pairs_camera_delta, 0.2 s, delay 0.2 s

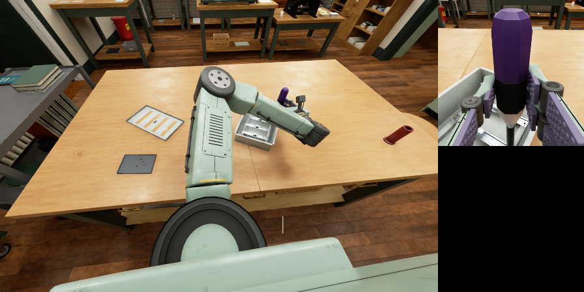R 286 -199 677, -13 -64 76, 99 -11 8, 30. Base. Head -8 54. Camera 1339, 0 -59 -81

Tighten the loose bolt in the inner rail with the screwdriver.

position x=-20 y=-20 z=-15 rotation rx=+0.0 ry=-0.6 rz=-0.8 grip=-30 | base forward=+0 left=+0 turn_left=+0.0
